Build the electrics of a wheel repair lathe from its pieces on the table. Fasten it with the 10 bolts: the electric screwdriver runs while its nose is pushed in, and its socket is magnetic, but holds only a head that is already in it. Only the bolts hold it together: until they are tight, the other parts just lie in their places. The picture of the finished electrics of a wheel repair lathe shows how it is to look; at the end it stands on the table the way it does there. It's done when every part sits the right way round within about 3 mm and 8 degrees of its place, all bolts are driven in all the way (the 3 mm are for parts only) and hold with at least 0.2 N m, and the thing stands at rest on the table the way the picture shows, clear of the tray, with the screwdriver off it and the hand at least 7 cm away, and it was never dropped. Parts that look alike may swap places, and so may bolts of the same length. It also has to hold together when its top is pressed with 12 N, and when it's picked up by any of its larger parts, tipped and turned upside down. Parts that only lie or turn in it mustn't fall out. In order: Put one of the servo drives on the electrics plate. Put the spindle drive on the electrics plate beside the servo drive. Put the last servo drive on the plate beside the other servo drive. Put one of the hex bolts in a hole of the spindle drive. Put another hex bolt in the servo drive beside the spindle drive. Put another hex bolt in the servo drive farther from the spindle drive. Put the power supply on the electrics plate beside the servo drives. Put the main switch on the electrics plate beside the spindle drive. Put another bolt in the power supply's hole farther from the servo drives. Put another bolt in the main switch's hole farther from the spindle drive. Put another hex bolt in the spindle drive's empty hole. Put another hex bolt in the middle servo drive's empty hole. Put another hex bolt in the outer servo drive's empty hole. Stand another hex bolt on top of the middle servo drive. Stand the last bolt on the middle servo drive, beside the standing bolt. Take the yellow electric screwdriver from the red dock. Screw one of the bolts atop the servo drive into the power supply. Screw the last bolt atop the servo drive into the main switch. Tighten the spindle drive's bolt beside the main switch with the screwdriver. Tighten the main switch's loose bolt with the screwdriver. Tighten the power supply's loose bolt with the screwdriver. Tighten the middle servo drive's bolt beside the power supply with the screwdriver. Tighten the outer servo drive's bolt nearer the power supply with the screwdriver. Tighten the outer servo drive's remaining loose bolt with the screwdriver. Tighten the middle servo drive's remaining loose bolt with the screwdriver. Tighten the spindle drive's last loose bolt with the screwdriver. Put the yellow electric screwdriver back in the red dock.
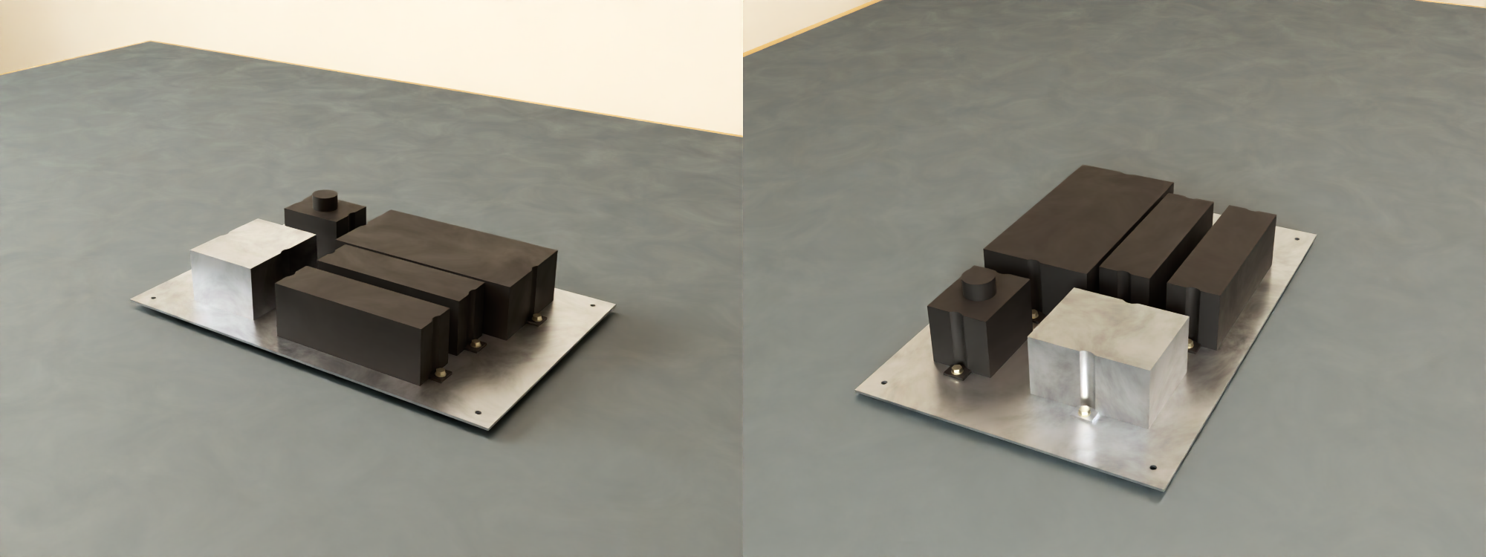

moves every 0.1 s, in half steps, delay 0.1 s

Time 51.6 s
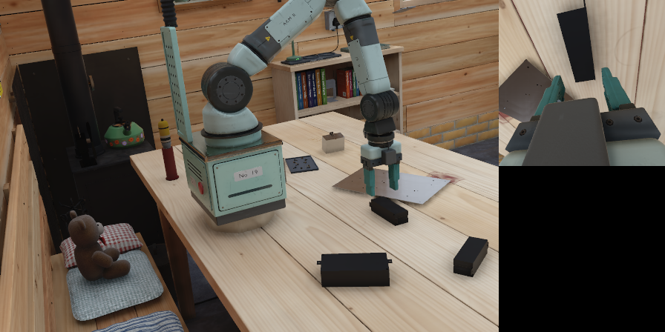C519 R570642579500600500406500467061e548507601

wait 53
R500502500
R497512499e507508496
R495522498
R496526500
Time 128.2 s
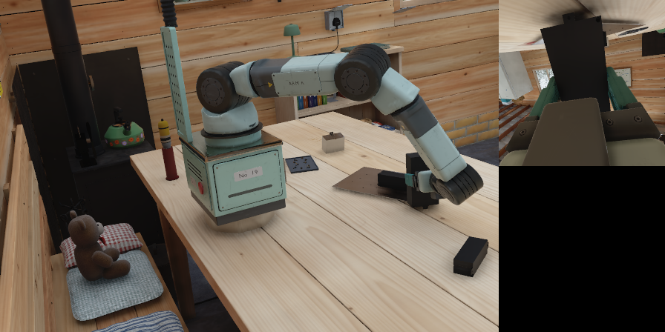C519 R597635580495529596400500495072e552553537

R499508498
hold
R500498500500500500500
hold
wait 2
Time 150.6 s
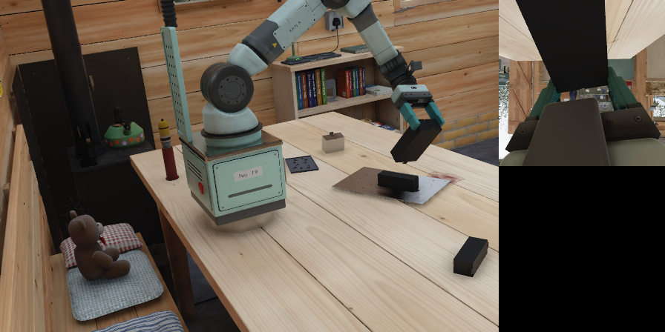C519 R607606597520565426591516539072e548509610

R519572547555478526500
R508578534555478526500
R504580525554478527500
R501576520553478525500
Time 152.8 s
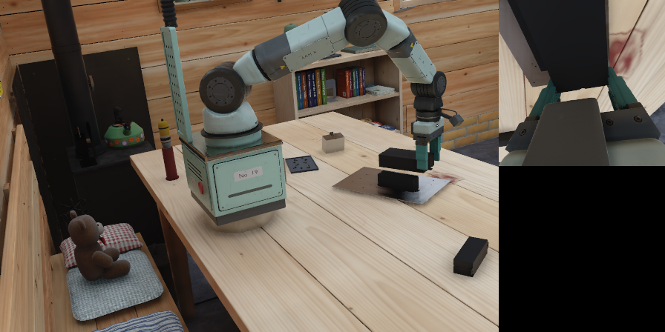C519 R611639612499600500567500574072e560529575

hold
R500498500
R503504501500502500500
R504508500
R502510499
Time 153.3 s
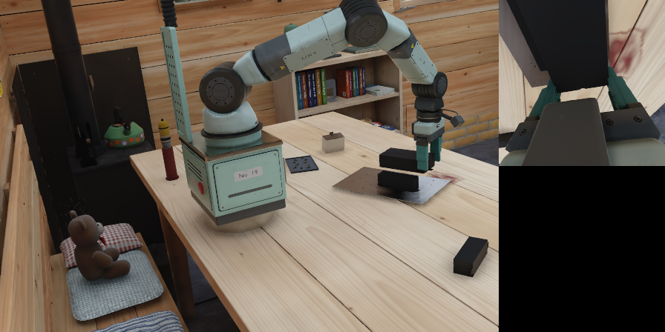C519 R611639612499600500567500574072e561529575

R500510500
R498510501
R498510501
R498510501
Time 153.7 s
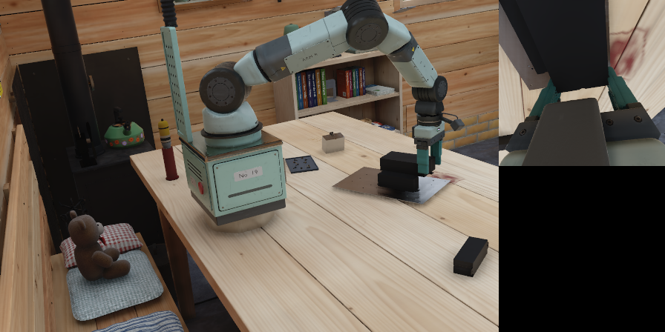C519 R612642612500600500568500574072e561531575

R501508502
R501508502
R500508500
R498508501
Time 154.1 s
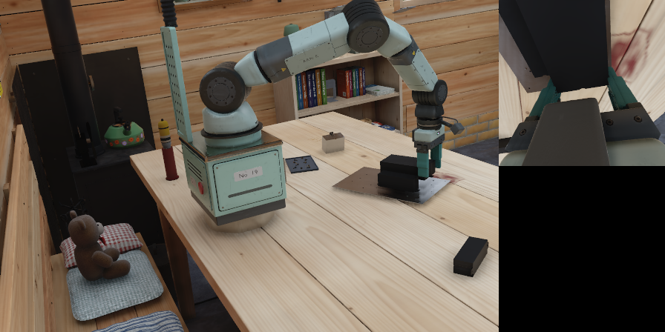C519 R612645612500600500568500574072e562533576

R498508501
R500510500
R500510500
R501510502
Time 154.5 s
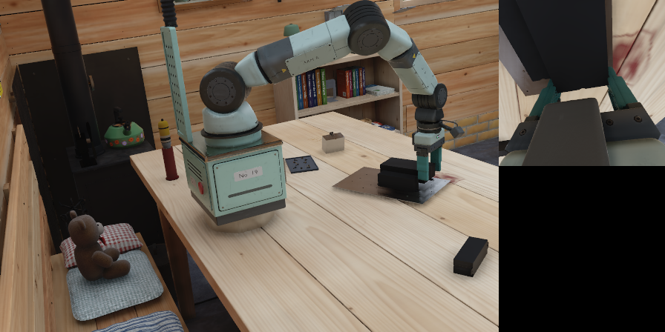C519 R612647612500600500568500574072e563534576

R501506502
R500502500
hold
hold
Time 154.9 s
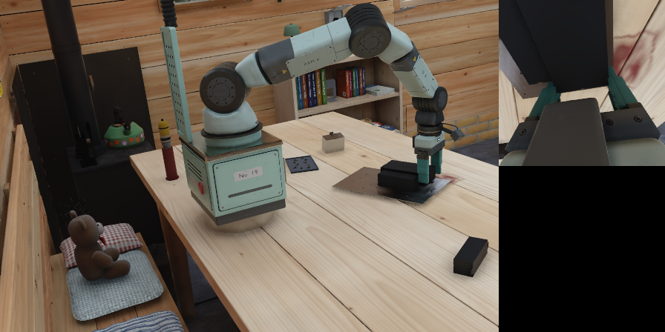C519 R612649612500600500568500574072e563536577

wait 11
R498498501
R497500499
R497504499
R498506501
R501508502
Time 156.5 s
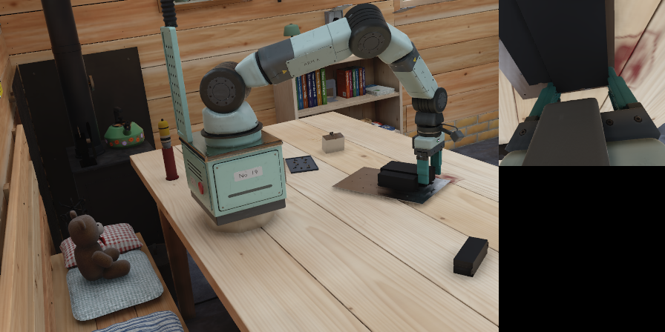C519 R612650612500600500568500574072e563536577

R500506500
R500504500
R500498500
hold
hold
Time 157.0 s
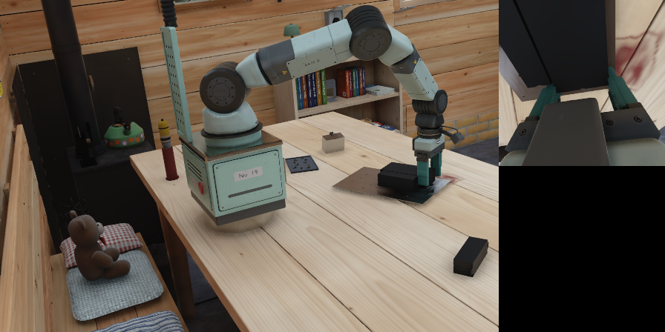C519 R612651612499600500568500574072e563537577

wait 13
R500500500500500500516
hold
R498500501
hold
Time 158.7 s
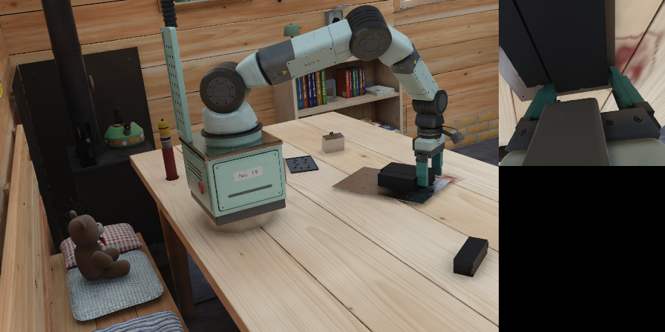C519 R612651612500600500568500574088e563537577

R500498500
R500488500
R500472500
R500452500
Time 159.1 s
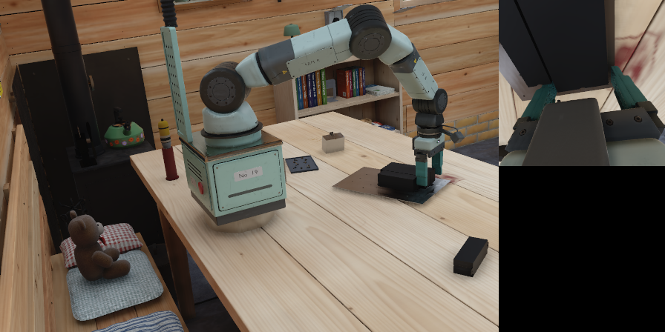C519 R612650612499600500568500574088e563536577

R500440500
R500458500
hold
R500500500
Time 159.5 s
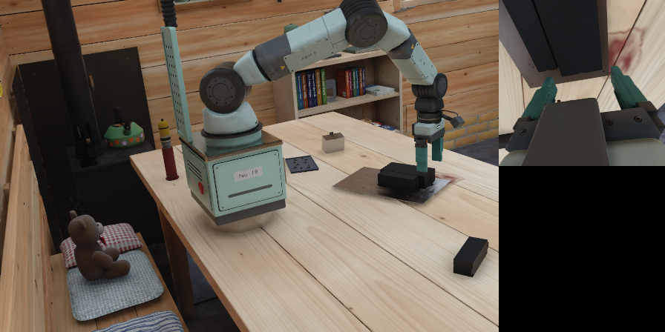C519 R612639612500600500568500574088e561529575

R500500500
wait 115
R498494496
R496482488
R494474474498506505500
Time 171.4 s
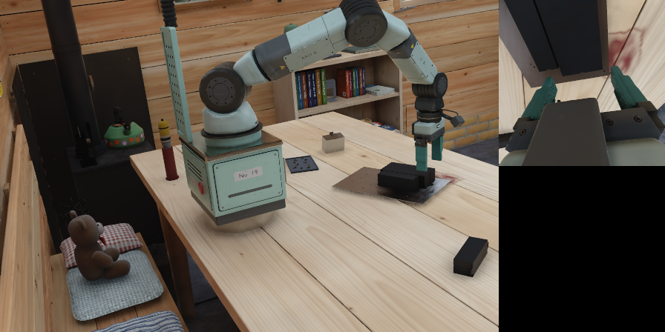C519 R612639612499600500568500574088e560529575

R488480448497516513500
R483486426496524520473
R480492410495530525500
R477496404495534527500
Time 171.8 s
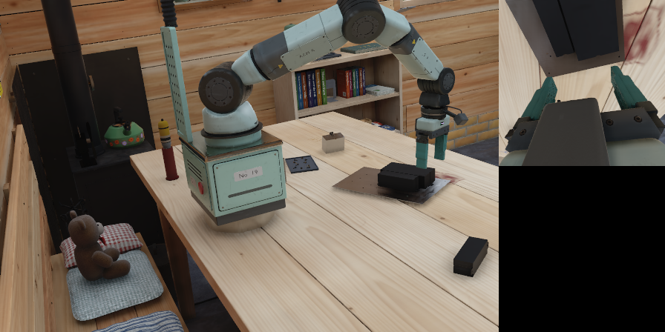C519 R609634601491600499575508566083e558526569

R478498402497536526500
R480500396499540525500
R479500399500540522500
R477500400501542520500
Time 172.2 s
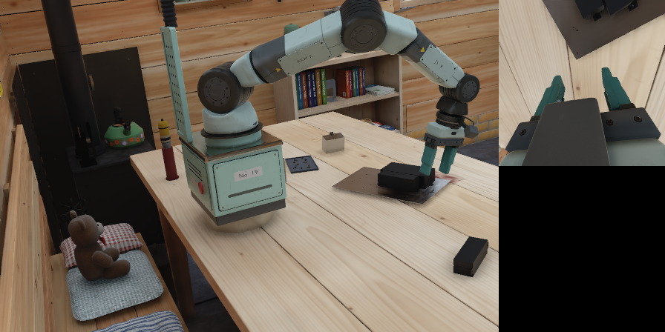C519 R605633579472596502587525543061e557531559

R478500406502542517500
R479500408502542513500
R481502407500544509500e474520439
R484502405500544504500
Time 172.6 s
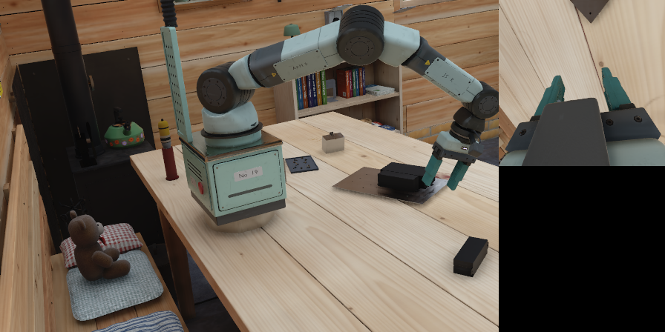C519 R600633558462591515592536514061e554535547

R483504403502544499500
R483506408502542495500
R484508401500544491500
R485508398497544486500
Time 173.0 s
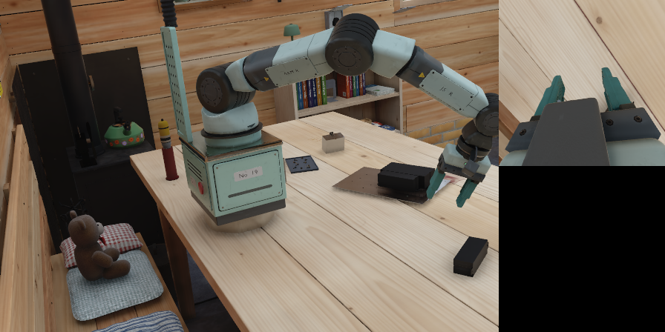C519 R596634537469591527592536483061e546538533

R486508400495540480500
R487506402492536475500
R492506403491530473500
R496504406488526472500
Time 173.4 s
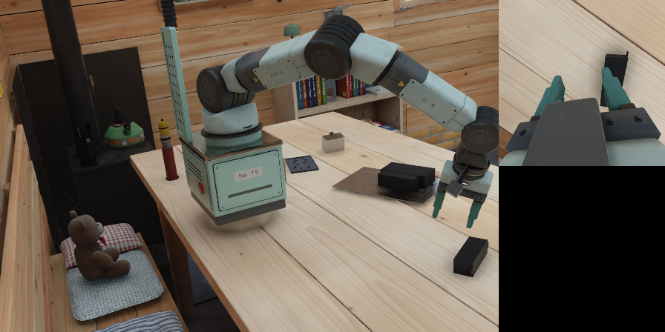C519 R593636515492595531586522455061e534536522

R499504422488520475500
R499508440489514479500
R501516466494508487500
R504518485
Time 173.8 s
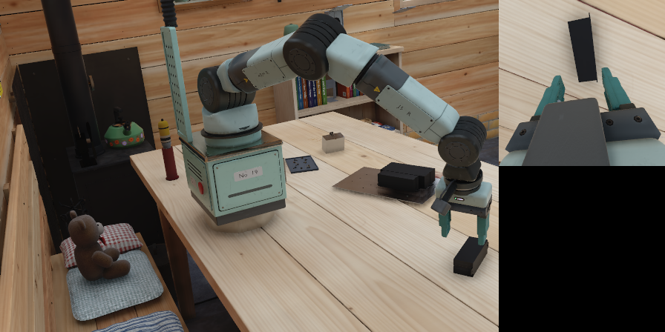C519 R592637497514596522580502440061e525534515

R502512495
hold
hold
hold
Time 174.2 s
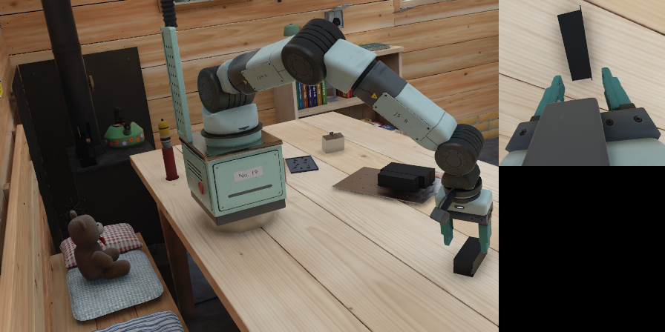C519 R593640495516596521579500439061e524536514

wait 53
R500502500
R502512504
R504524507
R502530508
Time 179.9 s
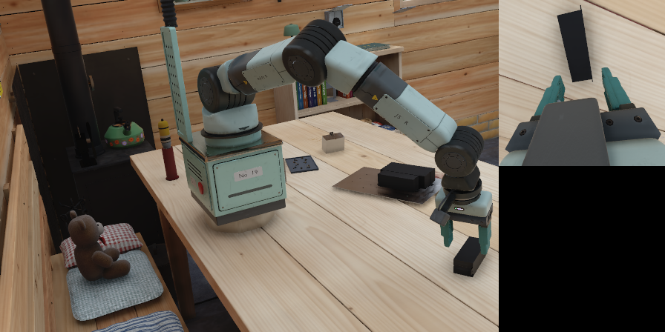C519 R593642496516596521579500439061e525537514

R502530508
R504534507
R504536507
R504528507
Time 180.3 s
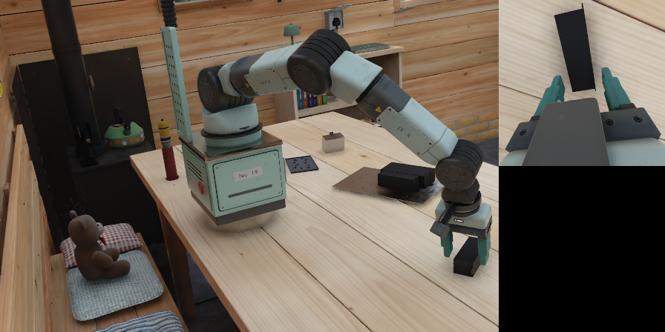C519 R594649498516596521579500439061e527541514

R503520505
hold
R500502500
hold
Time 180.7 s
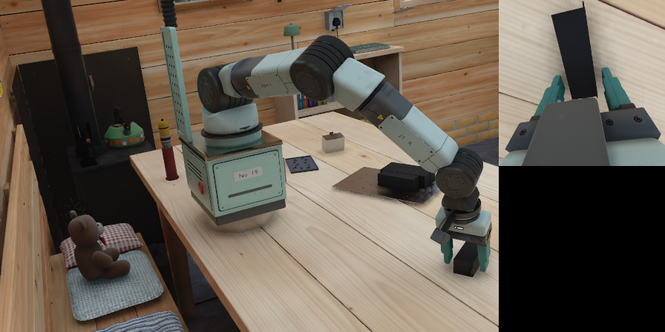C519 R594653498516596521579500439061e528545514

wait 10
R500500500500500500460
R500500500500500500460
R500500500500500500460
R500500500500500500460
R500500500500500500461
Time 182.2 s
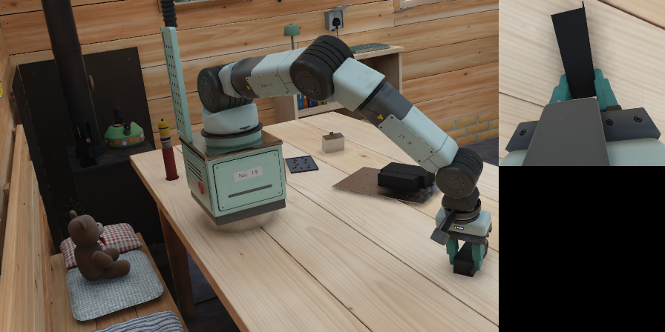C519 R594653498516596521579500439039e528544514

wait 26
R501494502
R499478507
R496464515502502504500
R493466530509508513500
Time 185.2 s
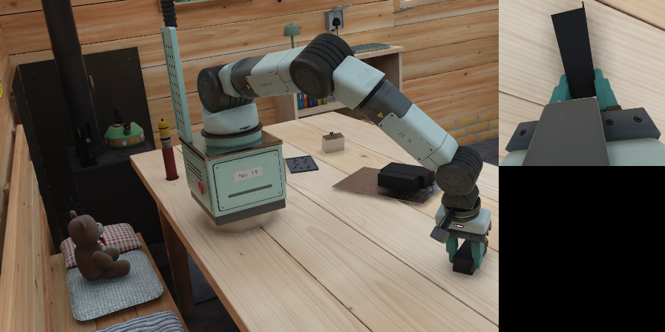C519 R594651499516596521579500439039e528543514

R488476553516514523500
R480478577520522535500
R475476593523526547500
R474474600521528552500
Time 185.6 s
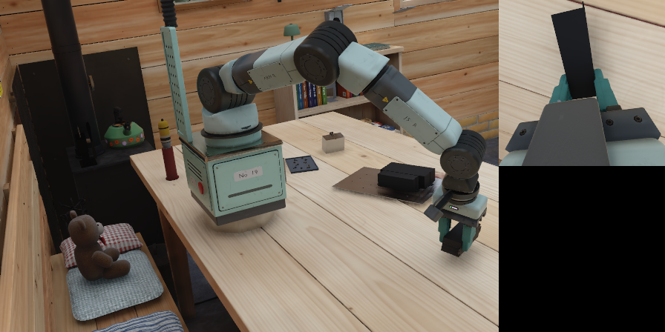C519 R591645511502595530571519432039e532538519

R473474603519530556500
R474474605513532558500e543508541
R474476605509532558500
R473476607504530558500
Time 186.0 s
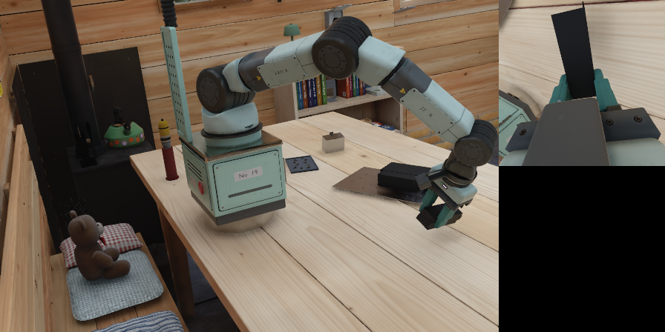C519 R585639533474586545539552424039e541538528

R471474604502528557500
R472474601498528559500
R476476597494528559500
R477476598489526559500
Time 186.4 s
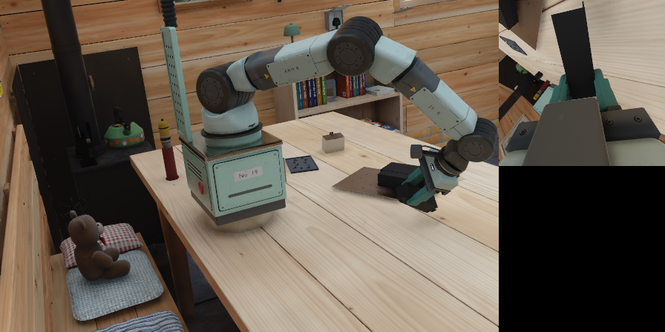C519 R579634555450568554495560420039e550539538

R476474601487526560500
R479476602484524557500
R481478605481524556500
R480480599480522555500
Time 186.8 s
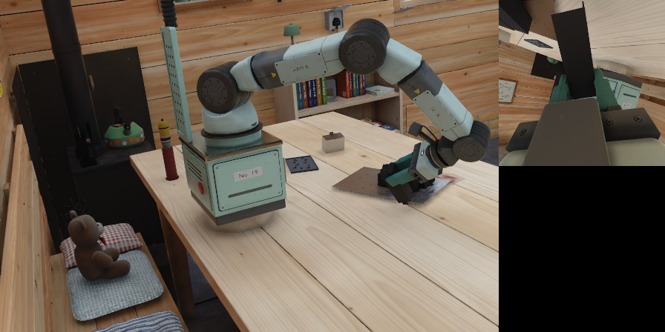C519 R575628578435548559456540420039e557541550

R480480590481520552500
R484484575483516542500
R488492557486510531500
R490504538492506520500
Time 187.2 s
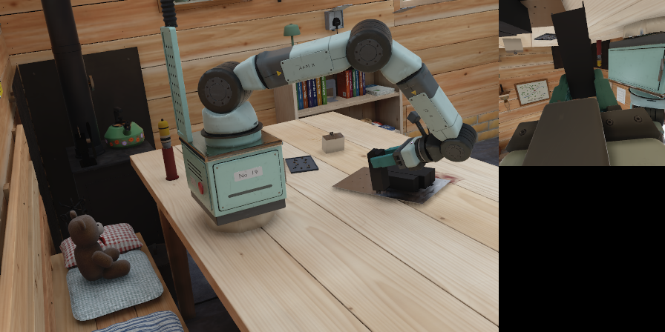C519 R570624598429531564435508424039e561542561

R494512523496504511500
R498508510
hold
hold
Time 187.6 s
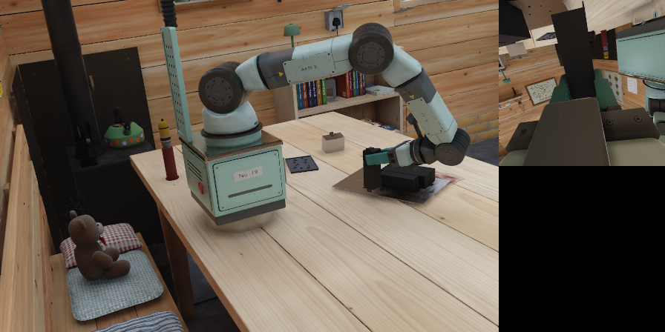C519 R569626604429526565432498426039e563545564

hold
hold
R500500500
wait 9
R500502500
R499506503498498501500
R499508503
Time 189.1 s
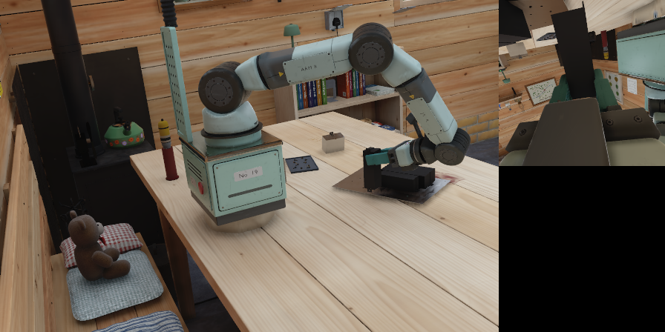C519 R569626604429526565432498426039e563545564

R499510503
R500512500
R500512500
R502512499
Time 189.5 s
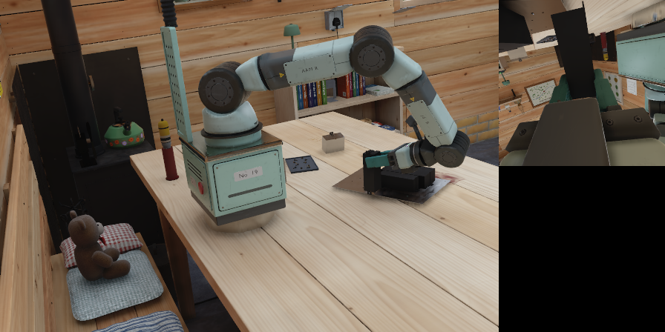C519 R569628604428527564433497426039e563547565

R503510501
R502510499
R500510500
R500510500
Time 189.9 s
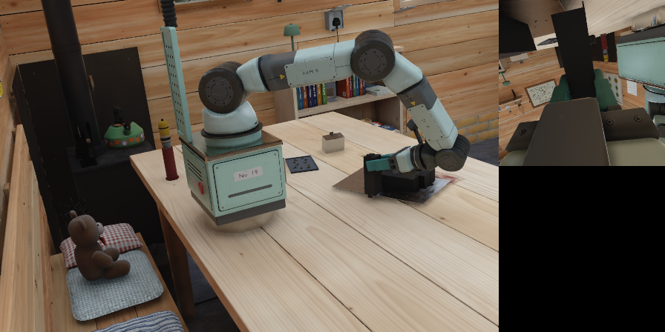C519 R569631604428527564433497426039e564549565

R501510502
R500510500
R500500500
hold
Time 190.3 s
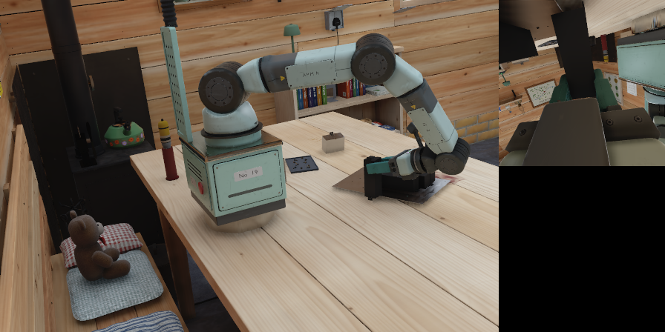C519 R569633604428526564433497426039e564551565

hold
hold
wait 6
R500500500500500500516
hold
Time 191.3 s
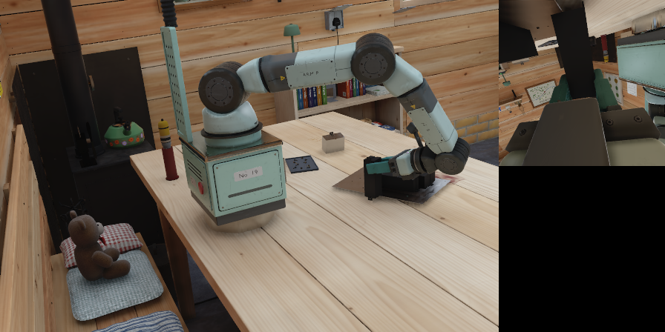C519 R569633604428526564433497426039e564551565

hold
hold
R502500499
R510496493
R519492484
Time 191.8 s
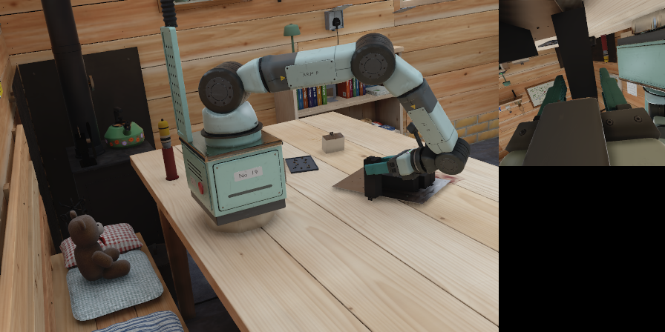C519 R569633604428526564433497426055e564551565

R531488469
R539486456
R527490469
hold
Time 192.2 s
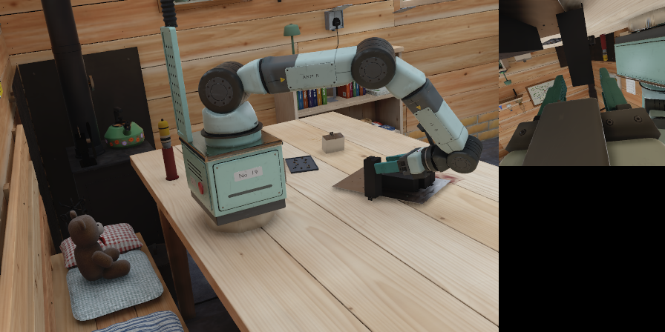C519 R576630597428527564433497426055e564554563

R502500499
hold
hold
hold
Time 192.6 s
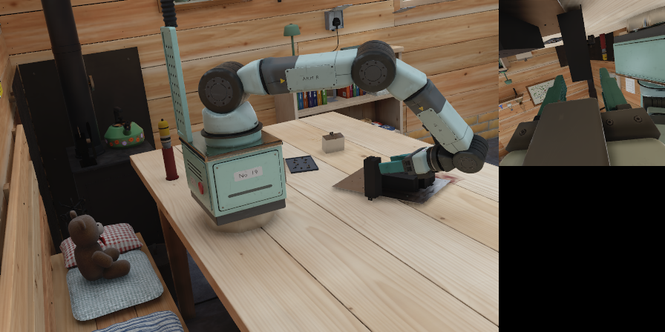C519 R577630596428526564433497426055e564555563

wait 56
R504494500500498500500
R510482497499496498500
R510480502497486495500
R505488511496474488500
R501492520496458482500
